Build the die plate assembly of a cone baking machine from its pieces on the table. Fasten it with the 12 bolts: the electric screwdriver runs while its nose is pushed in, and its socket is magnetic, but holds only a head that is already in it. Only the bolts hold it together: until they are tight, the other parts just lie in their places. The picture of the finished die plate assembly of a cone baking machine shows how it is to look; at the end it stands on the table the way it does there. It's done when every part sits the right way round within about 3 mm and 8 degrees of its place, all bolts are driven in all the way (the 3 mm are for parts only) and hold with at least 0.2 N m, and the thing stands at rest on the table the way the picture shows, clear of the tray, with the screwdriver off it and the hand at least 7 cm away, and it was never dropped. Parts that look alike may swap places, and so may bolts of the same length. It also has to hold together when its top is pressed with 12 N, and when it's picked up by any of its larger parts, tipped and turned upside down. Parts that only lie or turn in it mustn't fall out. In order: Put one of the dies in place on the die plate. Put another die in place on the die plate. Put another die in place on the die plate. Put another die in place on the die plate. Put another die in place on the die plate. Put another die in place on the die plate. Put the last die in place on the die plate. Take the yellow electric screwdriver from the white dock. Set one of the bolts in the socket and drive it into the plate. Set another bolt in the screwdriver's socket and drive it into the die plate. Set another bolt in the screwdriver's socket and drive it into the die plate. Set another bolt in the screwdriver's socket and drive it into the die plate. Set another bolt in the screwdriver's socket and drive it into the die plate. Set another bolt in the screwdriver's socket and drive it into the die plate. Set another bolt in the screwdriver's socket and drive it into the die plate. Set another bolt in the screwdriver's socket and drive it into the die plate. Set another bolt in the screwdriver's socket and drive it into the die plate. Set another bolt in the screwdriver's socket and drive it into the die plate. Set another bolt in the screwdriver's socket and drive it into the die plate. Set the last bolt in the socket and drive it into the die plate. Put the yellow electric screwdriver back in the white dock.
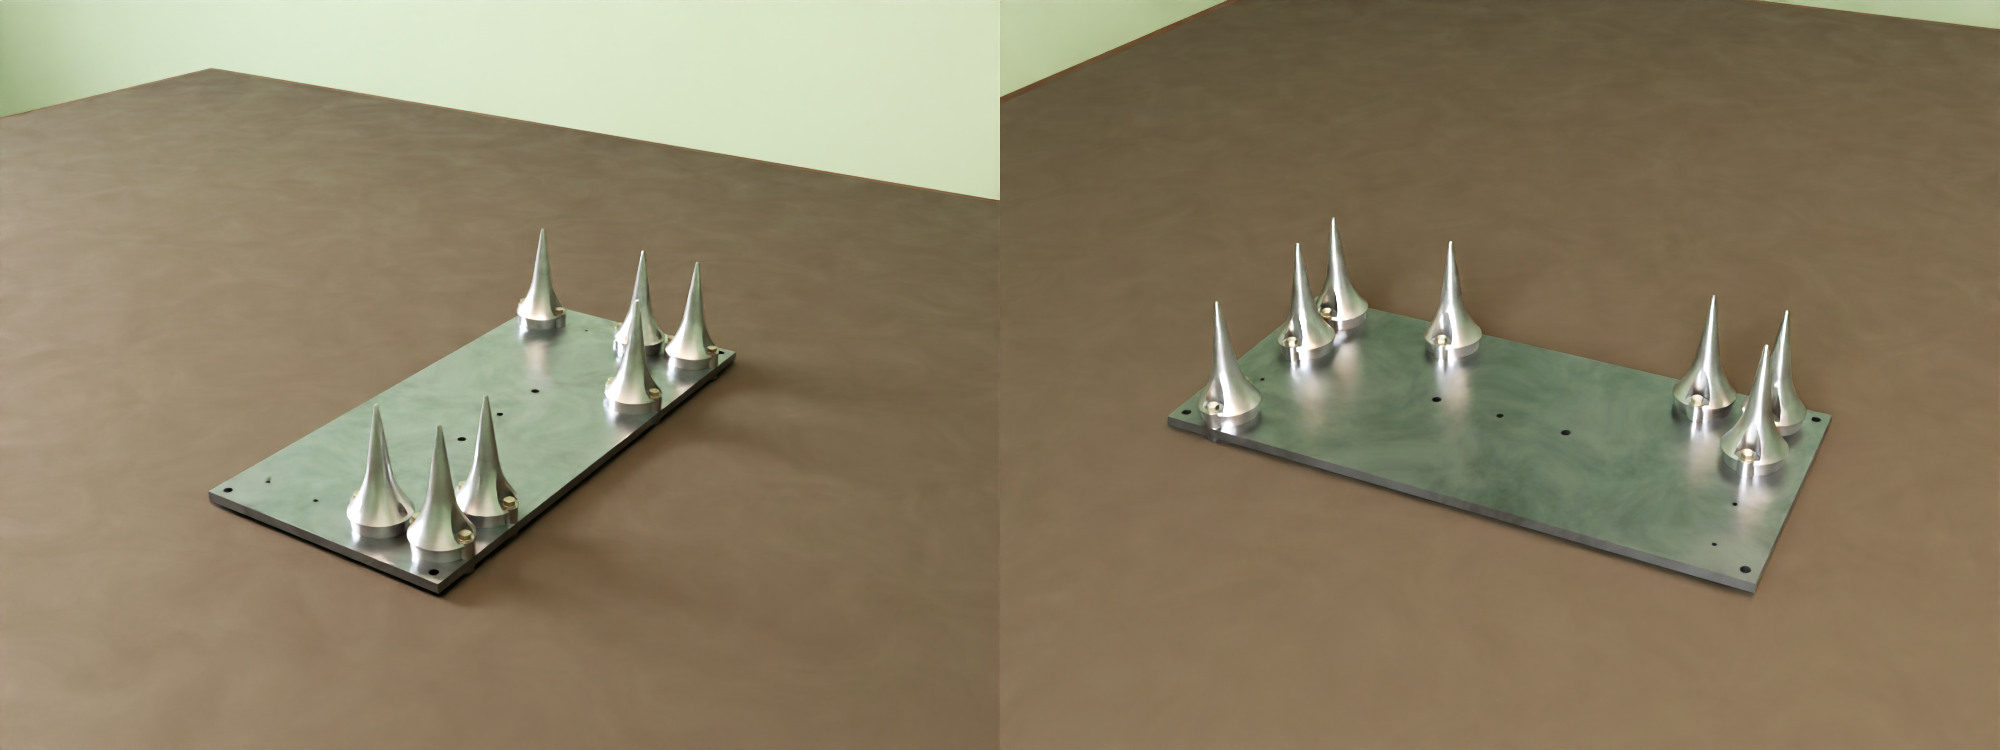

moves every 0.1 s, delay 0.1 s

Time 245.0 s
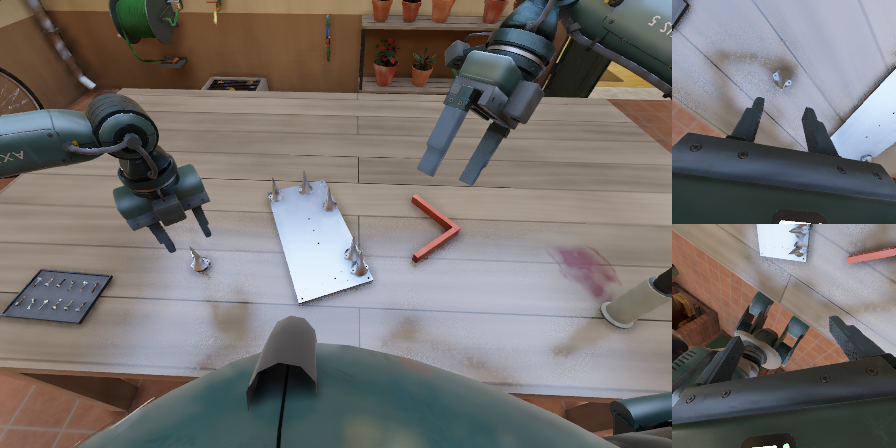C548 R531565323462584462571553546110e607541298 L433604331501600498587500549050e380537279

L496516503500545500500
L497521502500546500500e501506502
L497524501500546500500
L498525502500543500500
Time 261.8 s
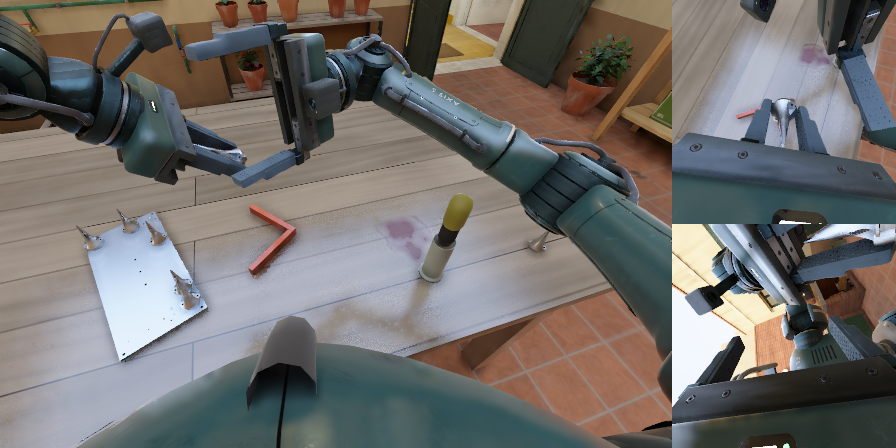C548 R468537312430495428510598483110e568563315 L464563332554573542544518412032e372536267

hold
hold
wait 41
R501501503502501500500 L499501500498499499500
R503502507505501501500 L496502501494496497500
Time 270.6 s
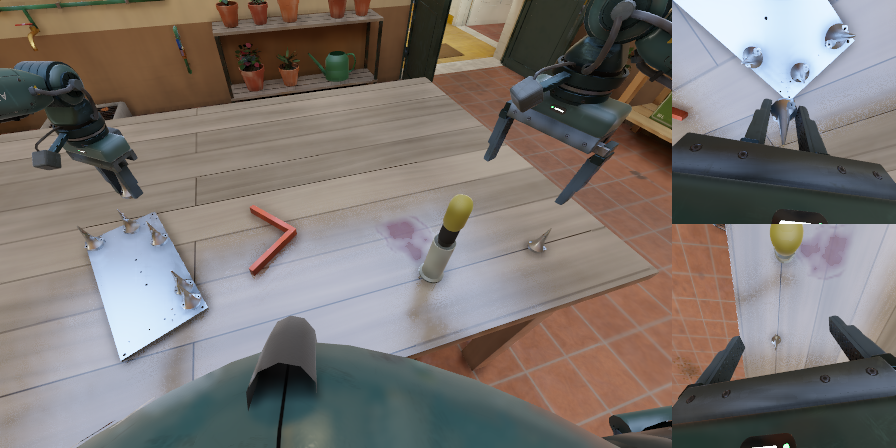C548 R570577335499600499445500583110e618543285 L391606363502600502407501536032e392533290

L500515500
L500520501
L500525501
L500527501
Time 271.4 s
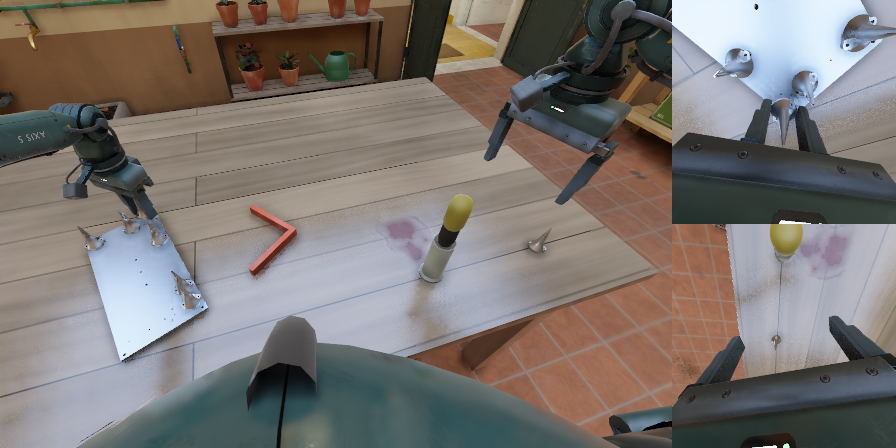C548 R570577335499600499445500583110e618543285 L391622363502600502407501536032e394543292

hold
hold
hold
hold
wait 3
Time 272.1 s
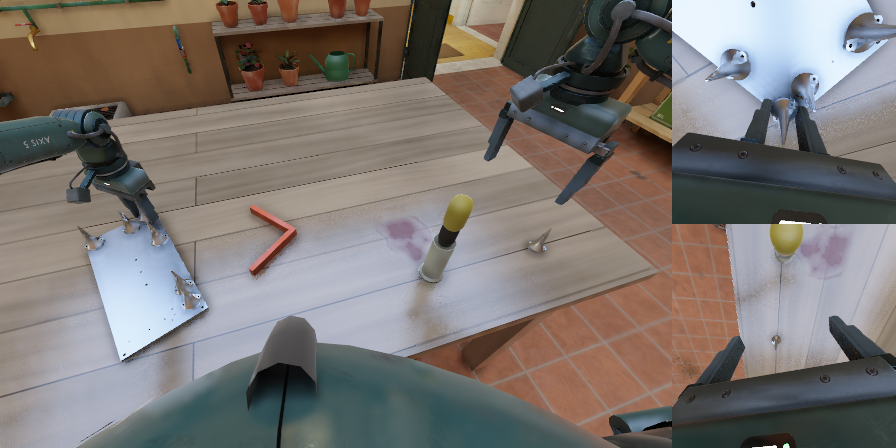C548 R570577335499600499445500583110e618543285 L391623363502600502407501536032e395543292

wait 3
L500500500
L500501500
L500502500
L501503500
L501504500
L500505500501501499500
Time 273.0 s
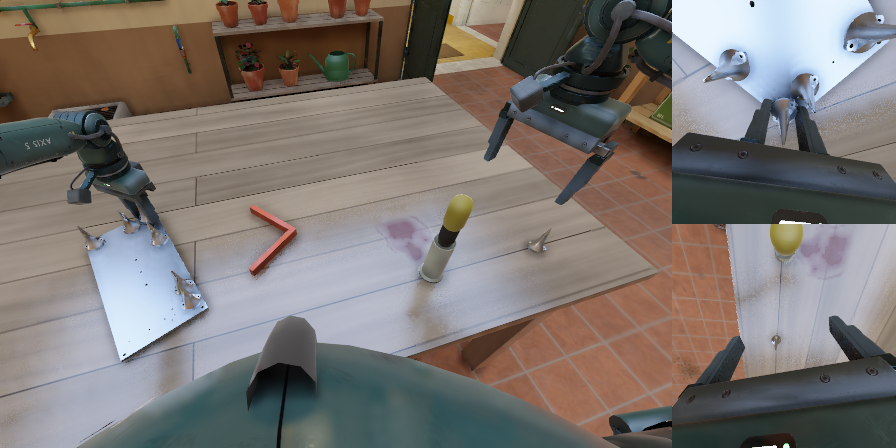C548 R570577335499600499445500583110e618543285 L391624363502600502407501536032e395544292

L500505500
L500504499500500500500
L500502500
L500501500
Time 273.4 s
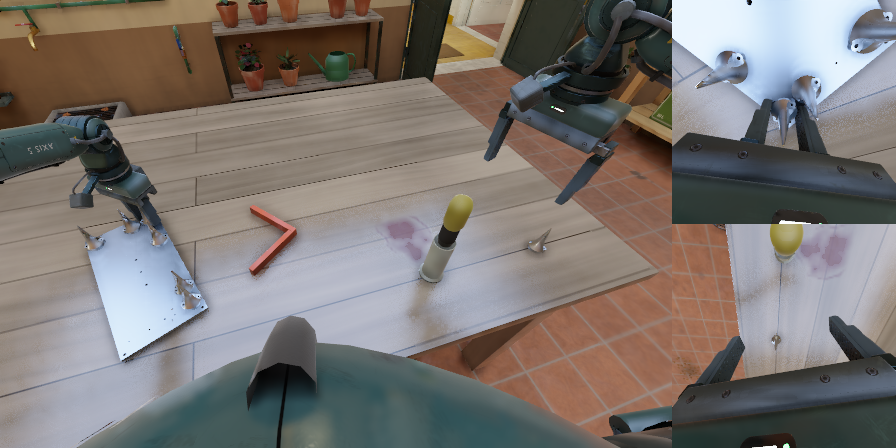C548 R570577335499600499445500583110e618543285 L391626363503600503407501536032e395545292

L500502500
hold
L500500500
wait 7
L500500500500500500514
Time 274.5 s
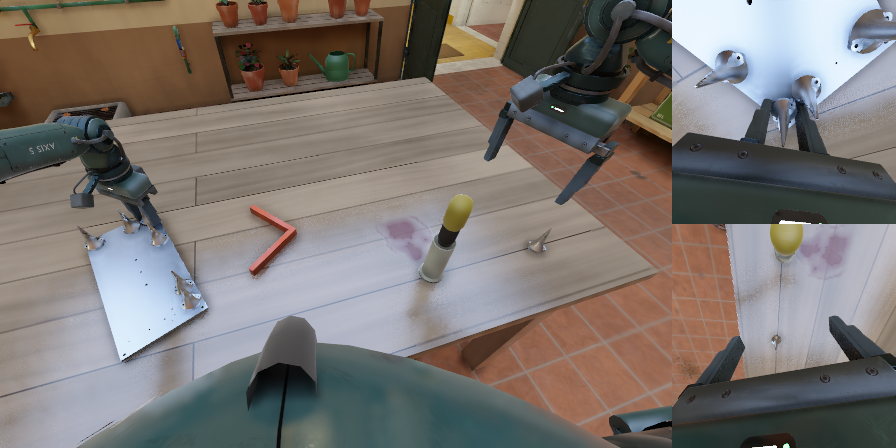C548 R570577335499600499445500583110e618543285 L391626363503600503407501536032e395545292

L500500500500500500509
hold
hold
L500498500
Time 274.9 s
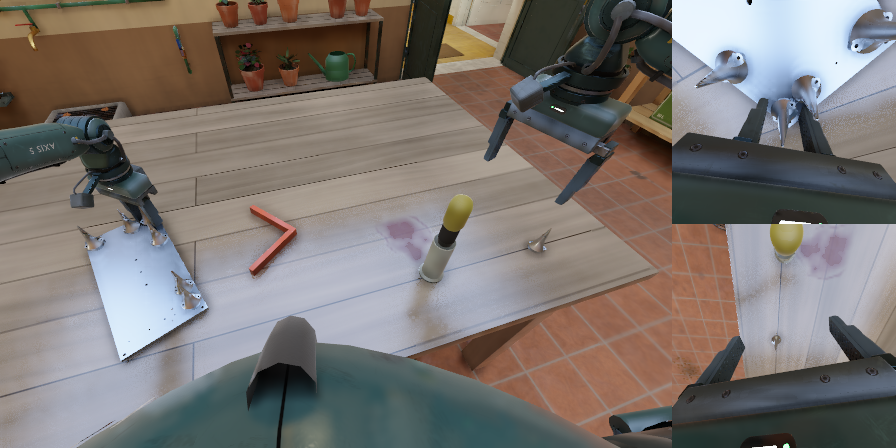C548 R570577335499600499445500583110e618543285 L391626363503600503407501536041e395545292

L501495499
L501489499
L501483499
L500475500
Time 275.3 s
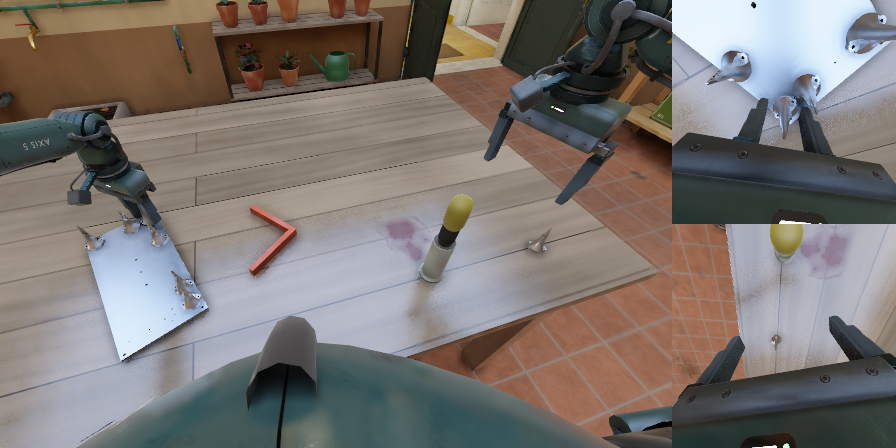C548 R570577335499600499445500583110e618543285 L391623363503600503407501536041e394543292

L499469500
L499468500
L499473499
L499480500
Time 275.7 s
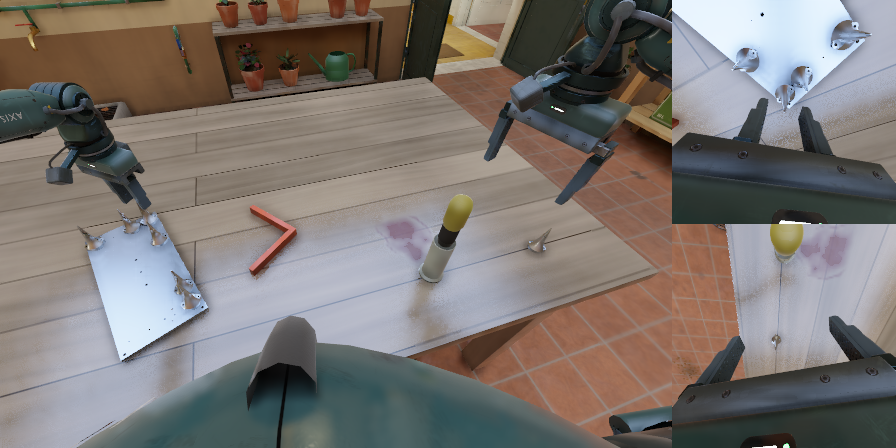C548 R570577336499600499445500583110e618543285 L391611363502600503407501536041e392537290

L500486500
L500492501
L500497500
hold
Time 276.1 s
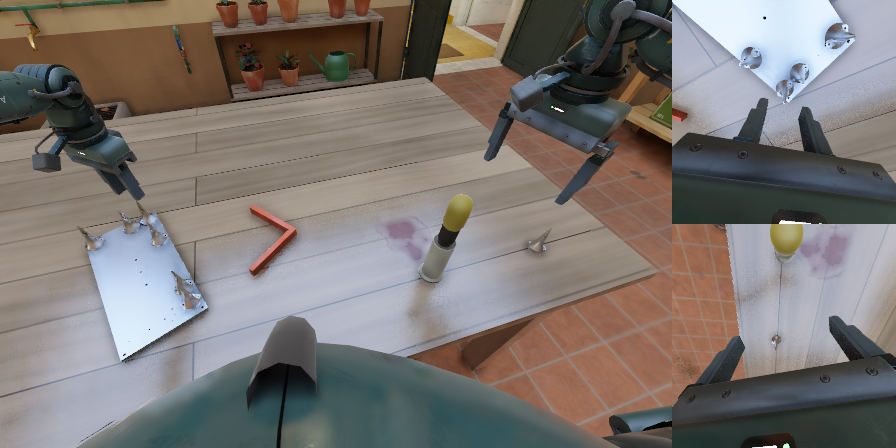C548 R570577335499600499445500583110e618543285 L391606363503600503407501536041e391533289

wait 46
B499504500
B498510500
B497518499
B496525499
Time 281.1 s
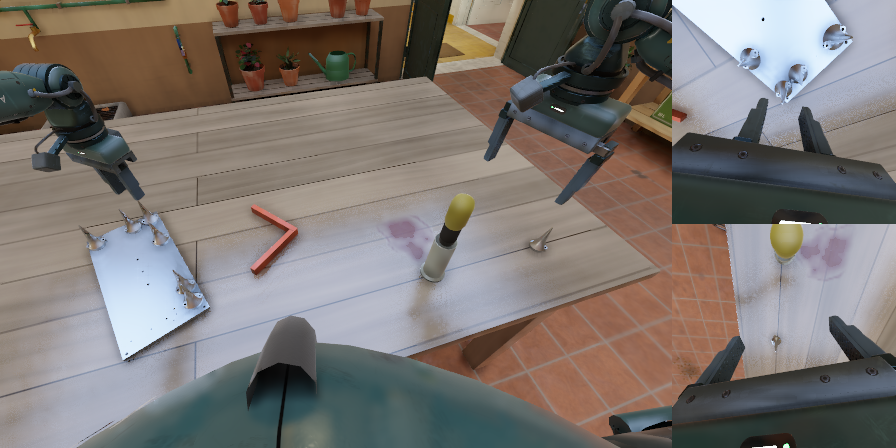C548 R570578336499600499445500583110e616543284 L391606363502600503407501536041e390533289

B495530499
B494533499
B494534499
B494532499
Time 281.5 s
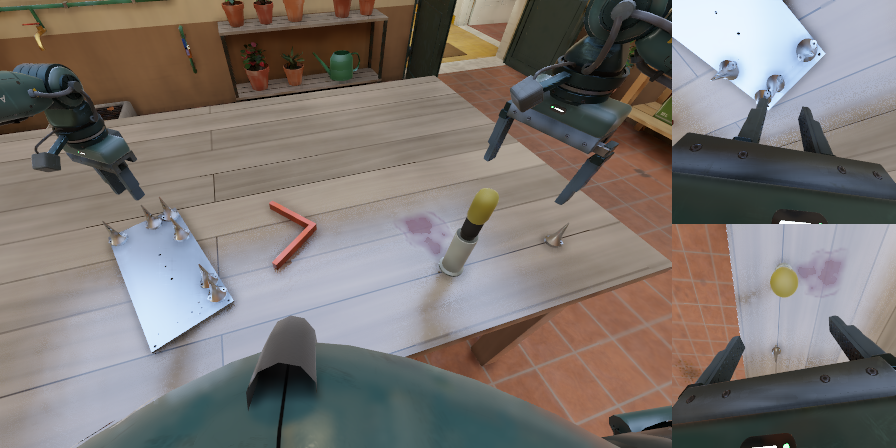C548 R570577335499600499445500583110e618543285 L391606363502600503407501536041e391533289

B495528499
B496522499
B497516499
B499508500
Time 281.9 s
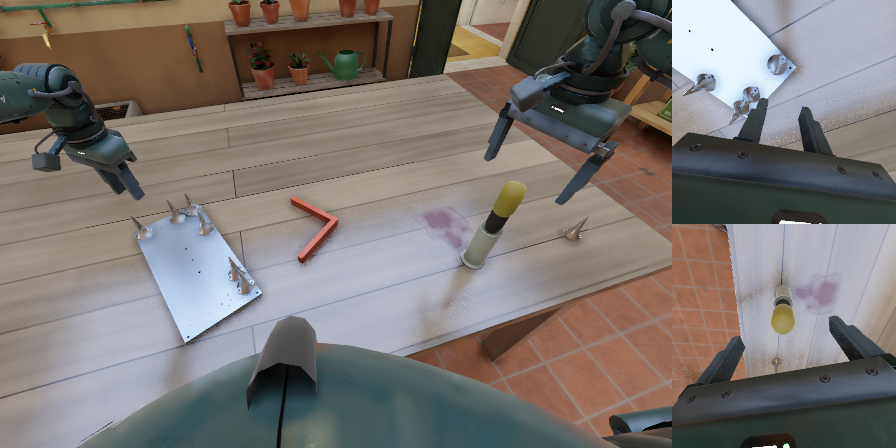C548 R570577336499600499445500583110e618543285 L391606363503600503407501536041e391533289

hold
hold
hold
hold
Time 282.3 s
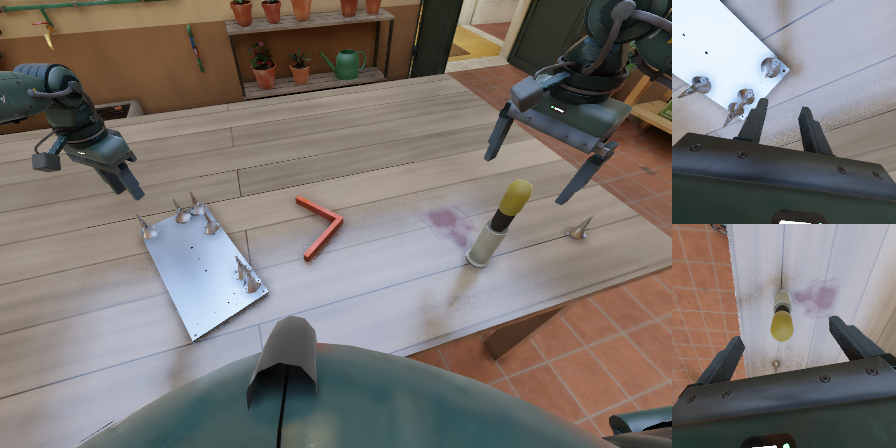C548 R570577335499600499445500583110e618543285 L391606363503600503407501536041e391533289

hold
hold
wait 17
R502500501500500500493 L500500499500502500540
R505499502 L501499498500507500540
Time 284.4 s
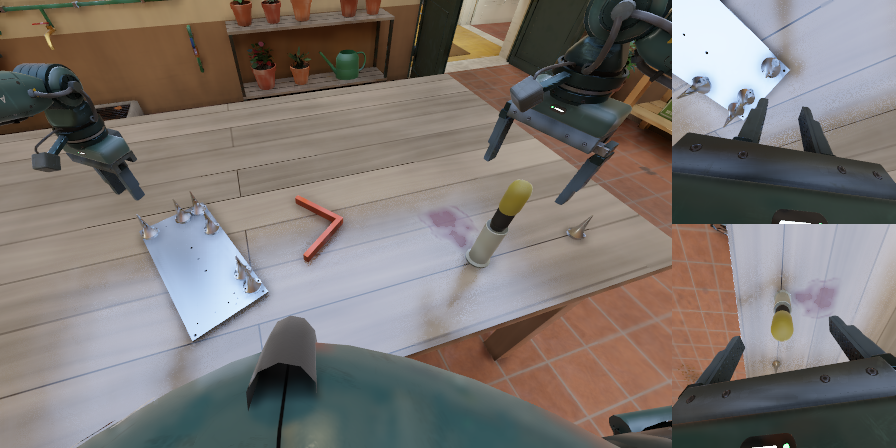C548 R570577335499600499445500583110e618543285 L391606363503600503407501536041e391533289

R510498503500501500493 L503496495500515500540
R517497504500502500493 L505494492500524500540
R524497505500503500493 L506492489501533500540
R529498506500503500493 L508491487501540501540
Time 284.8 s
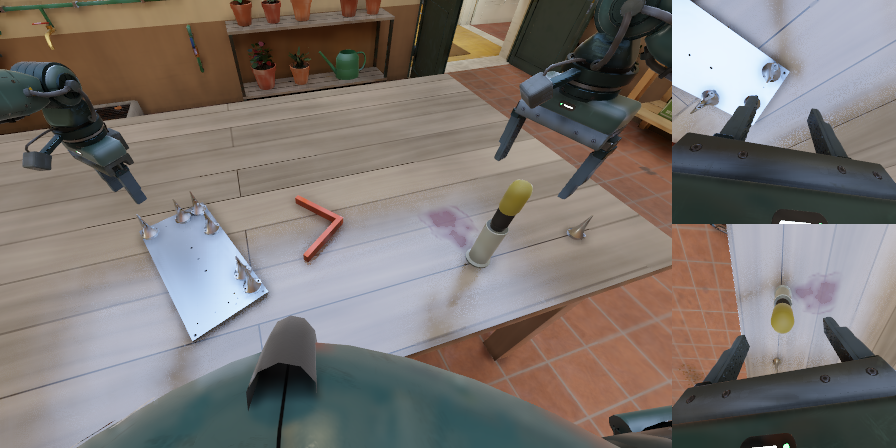C548 R574577337499600499446500584096e619543283 L392604361503600502416501555069e389532287

R531499507500503500493 L509489486501544501500
R532500508500503500493 L509489485500546501500
R532500509500504500493 L509489485500546500500
R532499509500504499493 L510490484500546500500
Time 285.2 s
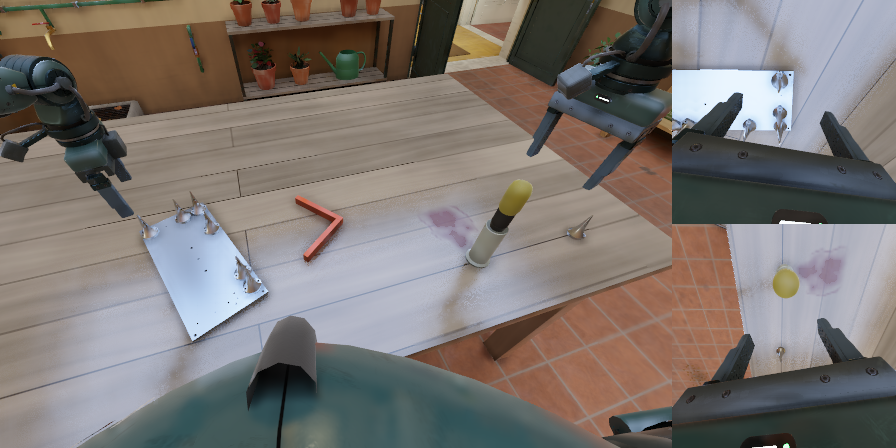C548 R588576340498600499450500587079e622542278 L396600355503600501471500596109e383529281

R532499508500504499493 L509489485500546500500
R532499508500503500493 L509489485500546501500e493493489
R531500508500503500493 L509489486500546501500
R531501508501503500493 L509490485500546500500
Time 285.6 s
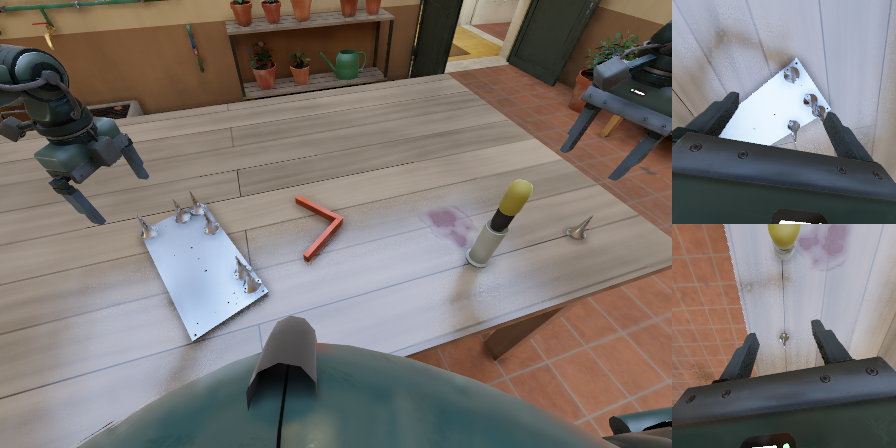C548 R600576343498600499454500589068e622542277 L400595349503600500529499596109e380527277

R531500509501504499493 L509489485500546500500
R532500509500504499493 L509489485500546500500
R532500509500503500493 L509489485500546500500e494495490
R532501508500503500496 L509491485500545500500
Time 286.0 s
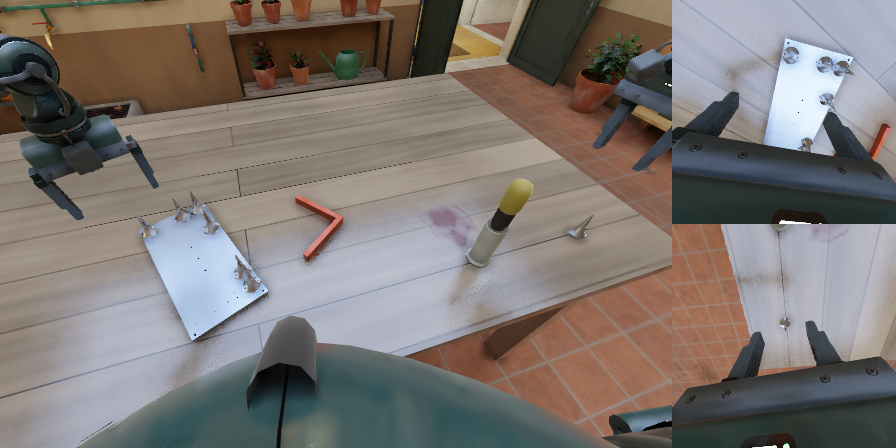C548 R613575346499600499459500591054e622542277 L404590343502600498582499557109e377525273

R531502507500503499500 L509490485500546500500
R528504507500503499500 L508490485500546500500
R524509507501504500500 L508489486500546500500
R519516506501504500500 L508489485500546500500e496497491
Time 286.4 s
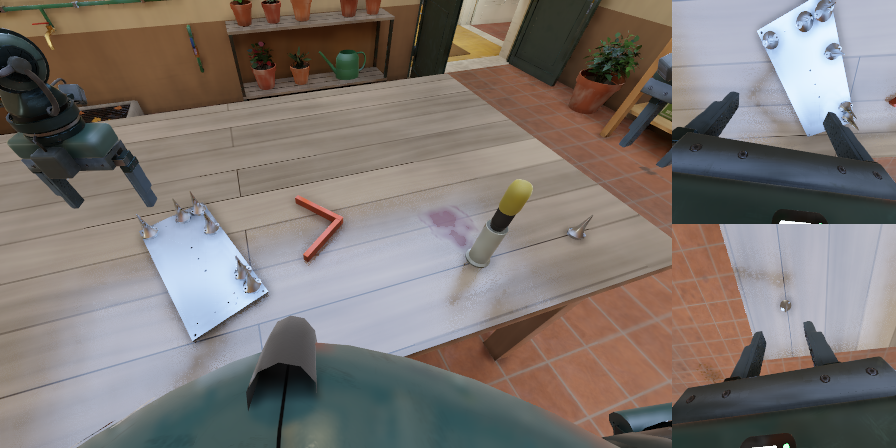C548 R626577349498600499463500593050e621542280 L408587336500600498600499493109e374525269

R514523504500503499500e500503500 L509490485500546500500
R508528502500503499500 L510490486500546501500
R506531501500504500500 L509490486500546500500
R506533501500504500500 L509490485500546500500
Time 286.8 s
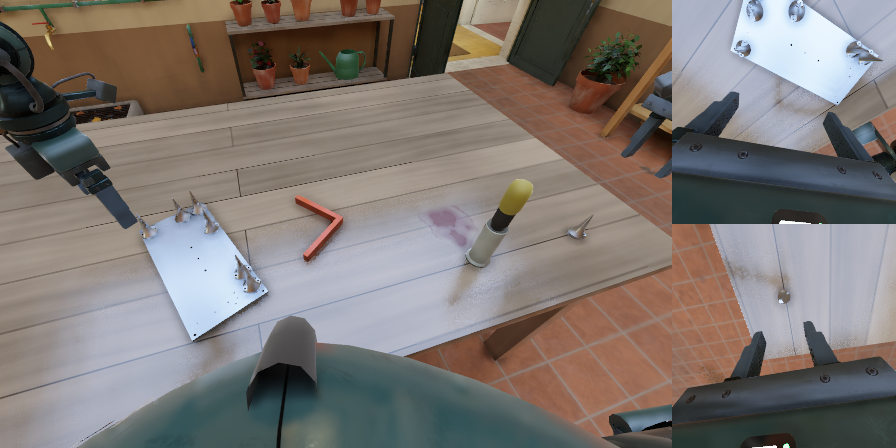C548 R632587351499600499468500595050e621544280 L412582329498600499568500427109e372524265

R505533502500503500500 L508490484500546500500
R505533501500503500500 L509490485500546500500
R505531501500503500500 L509490486499544500500e498496495
R504528501501503500500 L508491488499539500500
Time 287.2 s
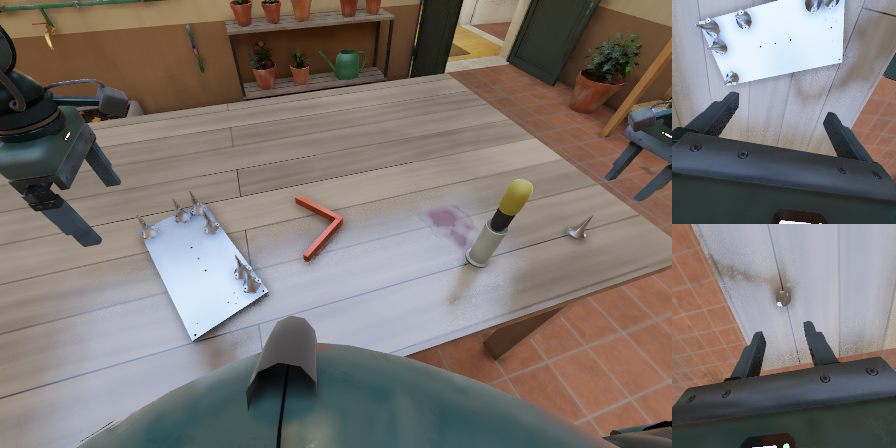C548 R634599351498600499472501596050e621546280 L415578323498600500517500401109e371524262

R503522502501503500500 L506493491500531500500
R502516501 L504496493500521500500
R502509501 L503497496500513500500
R501504500
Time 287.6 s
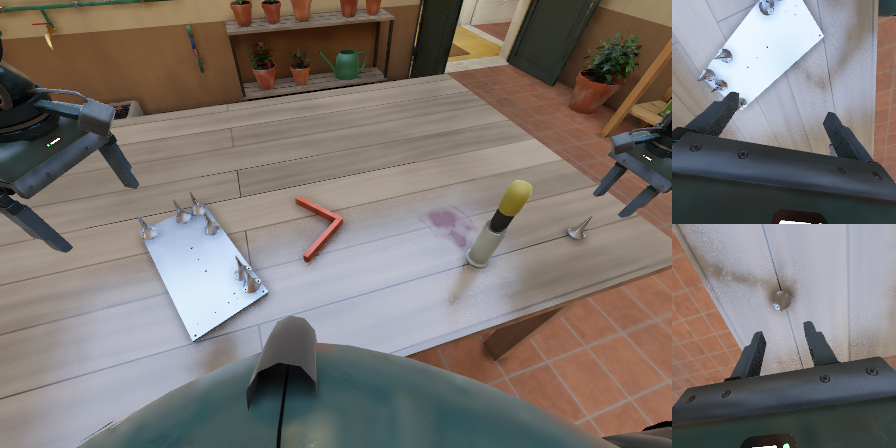C548 R635609352498600500476500597050e620549280 L417575319498600501471500404109e370524261

hold
hold
hold
hold
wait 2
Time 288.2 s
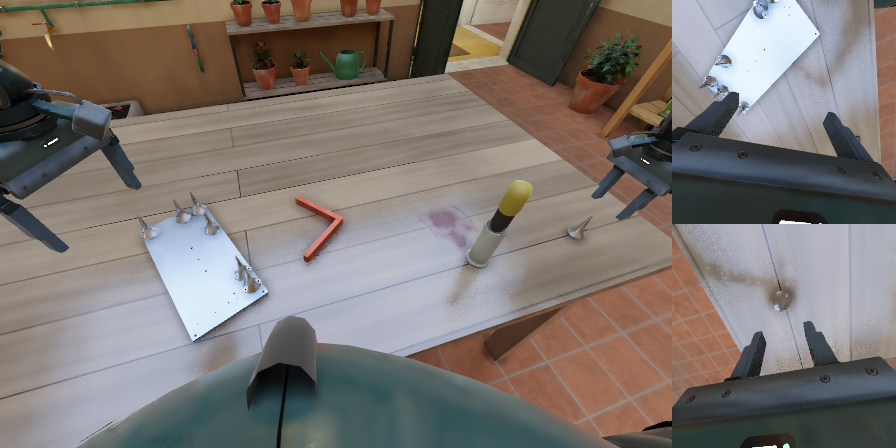C548 R636610352498600500476500597050e620550280 L417575318498600501466500406109e370524261

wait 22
R500501500500503500500
R500501500500508500500
R499502500500515500500
R498503500500524500500
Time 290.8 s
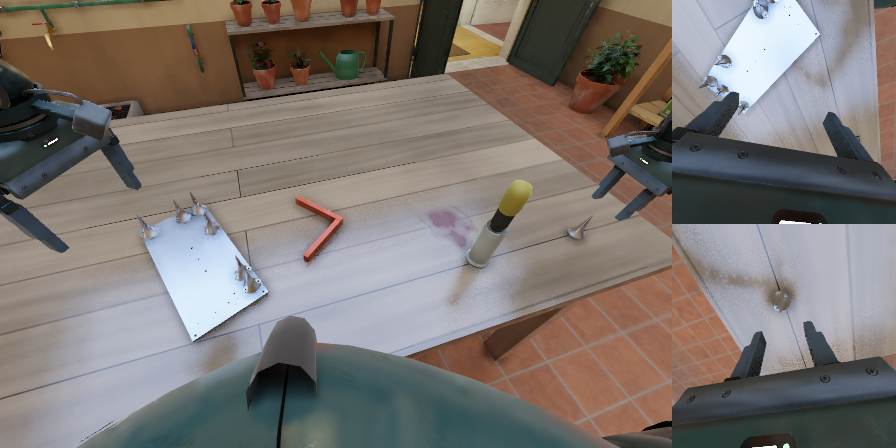C548 R635611352498600500484500599050e620550280 L417575318498600501466500406109e370524261

R498505500500533500500
R497505500500540500500
R497506500500544500500
R498506499500546500500
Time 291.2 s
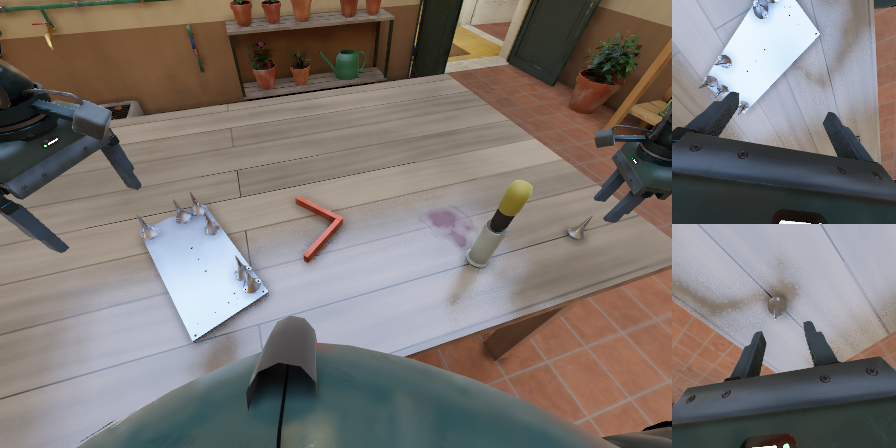C548 R633613352498600501533500594050e620550280 L417575318498600501466500406109e370524261

R498507499500546500500
R498506499500545500500
R497506500500545500500
R497506500500546500500
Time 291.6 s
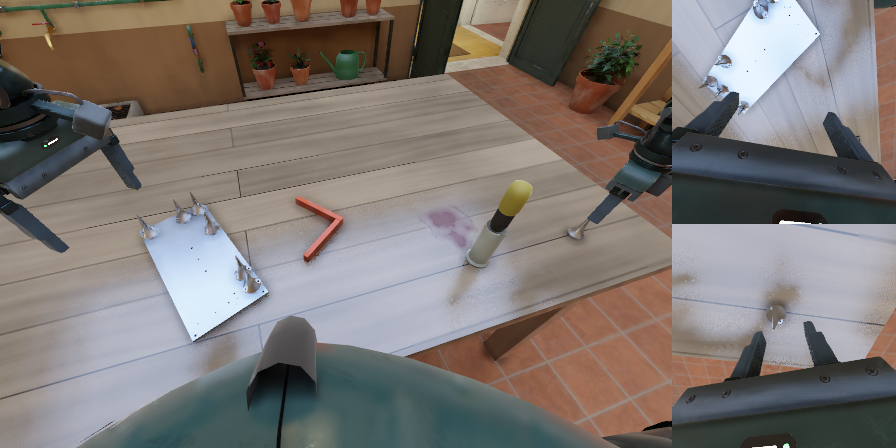C548 R631615353499600501584500554050e620551280 L417575318498600501466500406109e370524261

R498507499500546501500
R498506499500545501500
R498506499500545500500
R497507500500545500500
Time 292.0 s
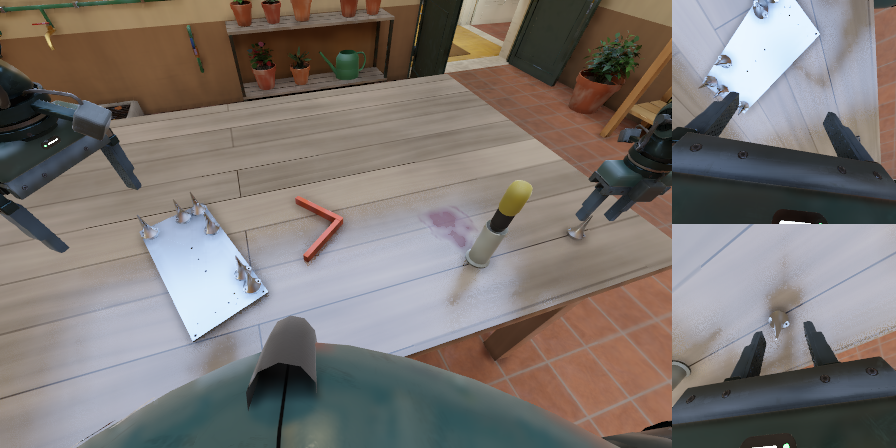C548 R630618354499600502600501491050e620553280 L417575318498600501466500406109e370524261

R497507500500546500500
R497506500500546500500
R497506499500546500500
R497507499500545500500
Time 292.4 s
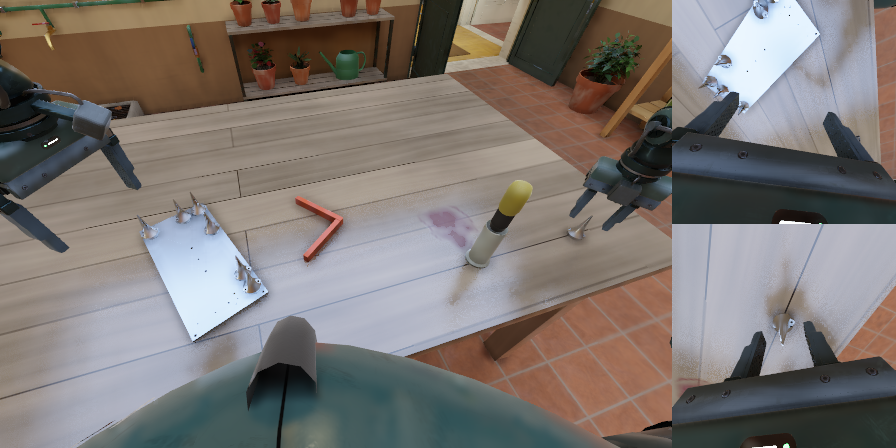C548 R630621355501600502567501426050e620554280 L417575318498600501466500406109e370524261

R498508499500543500500
R498511500500538500500
R498514500500530500500
R499516500500520500500
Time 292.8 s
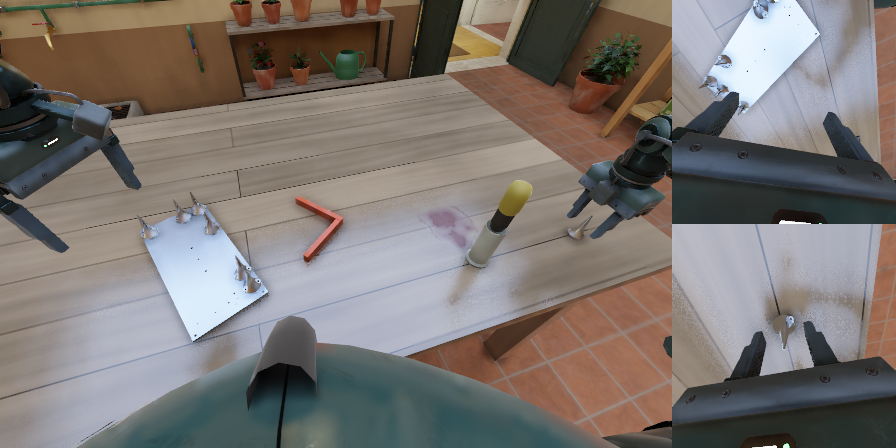C548 R630625355501600501524501403050e619555280 L417575318498600501466500406109e370524261

R500515500500511500500
R500512500500505500500
R500508500
hold
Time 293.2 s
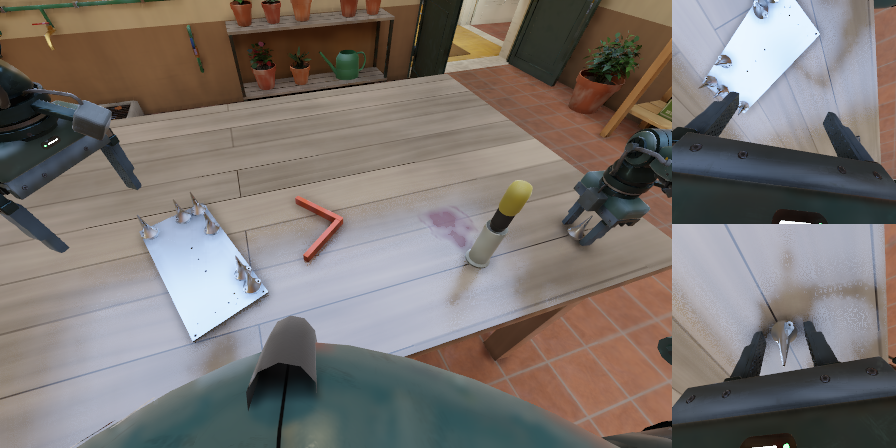C548 R630630355502600501509501400050e618557280 L417575318498600501466500406109e370524261

hold
hold
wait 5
R500500500500500500493
hold
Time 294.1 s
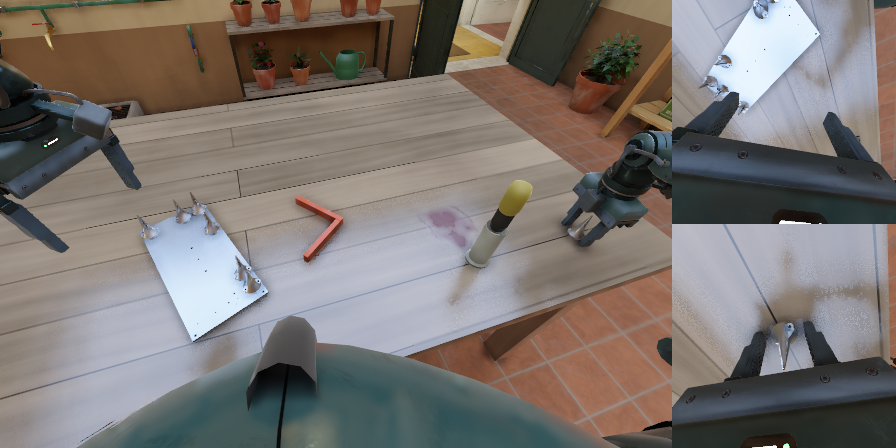C548 R630631355502600501509501400047e618558281 L417575318498600501466500406109e370524261

R500500500500500500493
R500500500500500500493
R500500500500500500493
R500500500500500500493
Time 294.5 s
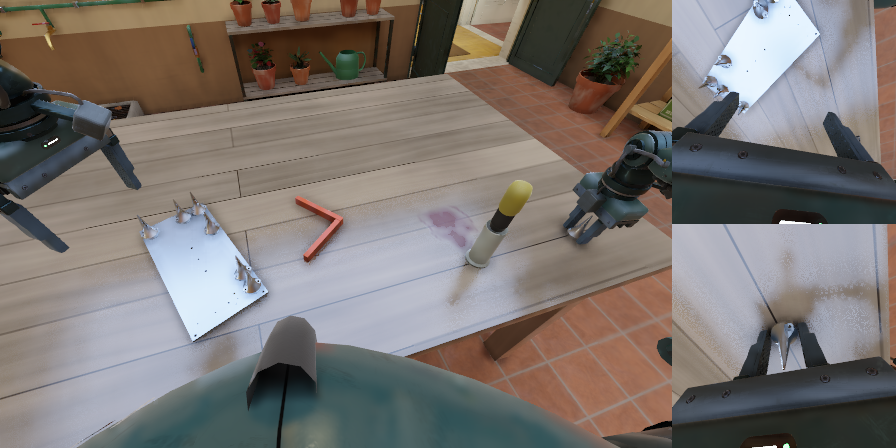C548 R630631355502600501509501400033e618558281 L417575318498600501466500406109e370524261

R500500500500500500493
hold
hold
R500500500500500500493
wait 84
R500500500500500500515
R500500500500500500512
hold
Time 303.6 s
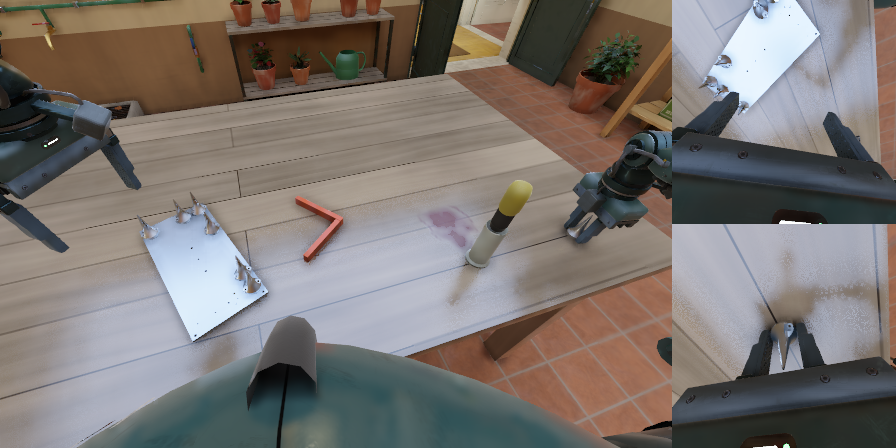C548 R630631355502600501509501400032e618558281 L417575318498600501466500406109e370524261

hold
R500500500500503500500e500496502
R500500500500510500500
R501500500500514500500
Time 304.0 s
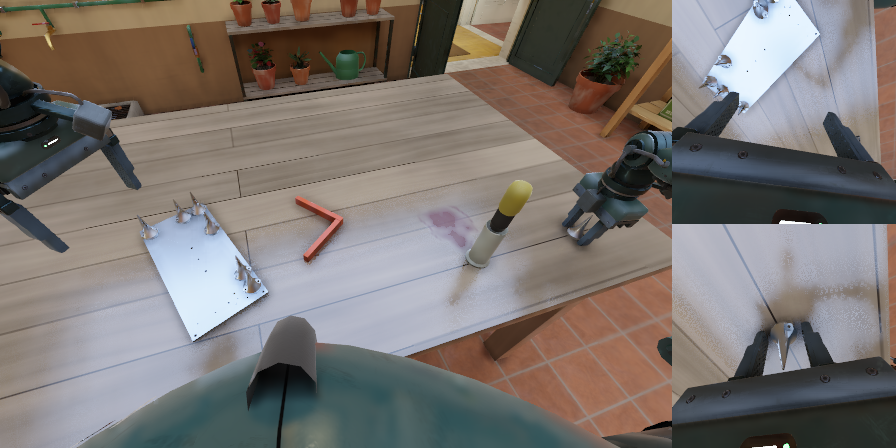C548 R630631355502600501506501400044e618557281 L417575318498600501466500406109e370524261

R501501500500516500500
R500500500500512500500
R500500500500506500500
hold
